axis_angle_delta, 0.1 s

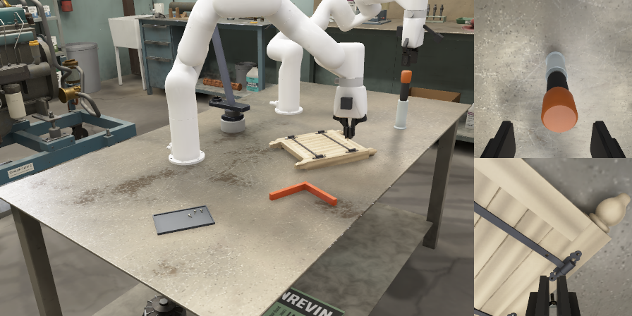R 514 -16 97, 7 -8 -99, 99 16 6, 6. L 556 384 271, 0 0 -100, -2 -100 0, 62. Camera 1088 -1303 596, -58 71 -39, 78 62 -3

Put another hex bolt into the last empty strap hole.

right position: -0.4 0.8 -0.8; rotation: -0.96 -0.28 0.00 1.9; gripper: 0.0
left position: 0.0 0.0 0.0
